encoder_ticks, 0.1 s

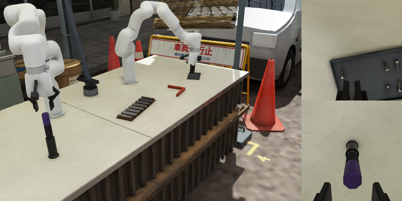R joints 19 -6 -52 116 -5 68 12, 435 -587 257, 0 0 -100, -68 -73 0, 54. L joints -14 23 -32 120 16 47 138, 406 668 64, -6 -6 -100, -24 97 -4, 6. Camera 1492 -1142 757, -58 70 -41, 78 63 -3
2265,1977,1461,3371,1991,2818,2189,54,1891,2308,1685,3409,2235,2579,3614,6

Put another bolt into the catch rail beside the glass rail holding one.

2265,1978,1461,3371,1991,2819,2189,54,1932,2287,1700,3419,2183,2661,3599,0
